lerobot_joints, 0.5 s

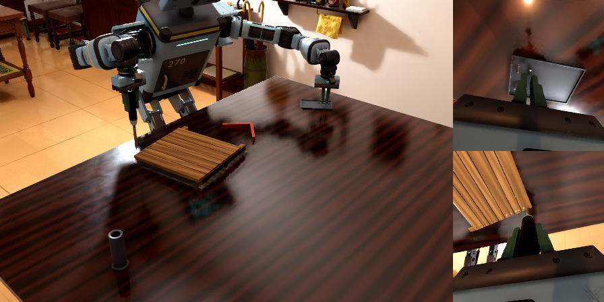R joints 138 65 -88 77 -87 107 3, 531 -502 240, 0 0 -100, 17 -99 0, 29. L joints 108 49 -77 64 -99 88 -34, 615 444 32, 0 0 -100, -74 -67 0, 8. Torso joints 336. Base. Camera 1921 -1150 920, -69 53 -50, 61 79 0
{"right_j1.pos": 137.9, "right_j2.pos": 64.5, "right_j3.pos": -88.3, "right_j4.pos": 77.3, "right_j5.pos": -86.7, "right_j6.pos": 107.0, "right_j7.pos": 3.4, "right_grip.pos": 27, "left_j1.pos": 107.7, "left_j2.pos": 49.3, "left_j3.pos": -76.8, "left_j4.pos": 63.5, "left_j5.pos": -99.4, "left_j6.pos": 87.9, "left_j7.pos": -34.5, "left_grip.pos": 7, "t1.pos": 336.0, "forward.pos": 0.0, "left.pos": 0.0, "turn_left.pos": 0.0}

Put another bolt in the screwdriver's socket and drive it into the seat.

{"right_j1.pos": 136.3, "right_j2.pos": 64.9, "right_j3.pos": -88.5, "right_j4.pos": 77.7, "right_j5.pos": -87.0, "right_j6.pos": 105.1, "right_j7.pos": 3.3, "right_grip.pos": 0, "left_j1.pos": 107.7, "left_j2.pos": 49.3, "left_j3.pos": -76.8, "left_j4.pos": 63.6, "left_j5.pos": -99.4, "left_j6.pos": 87.9, "left_j7.pos": -34.5, "left_grip.pos": 8, "t1.pos": 336.0, "forward.pos": 0.0, "left.pos": 0.1, "turn_left.pos": 0.0}
